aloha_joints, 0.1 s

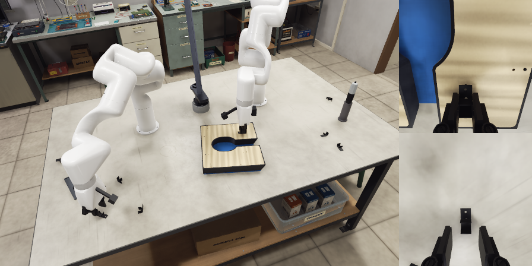R joints 9 38 -44 105 34 51 -105, 548 -603 59, -1 0 -100, 81 -59 -1, 34. L joints 45 -4 -7 150 -1 34 -67, 344 104 77, 0 0 -100, -96 28 0, 16. Camera 1276 -384 923, -74 21 -64, 32 95 -6
[0.785, -0.074, -0.115, 2.622, -0.014, 0.593, -1.173, 0.18, 0.152, 0.672, -0.762, 1.829, 0.586, 0.884, -1.828, 0.38]

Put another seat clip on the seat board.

[0.786, -0.058, -0.116, 2.626, -0.012, 0.573, -1.177, 0.10, 0.151, 0.672, -0.762, 1.828, 0.587, 0.884, -1.828, 0.38]
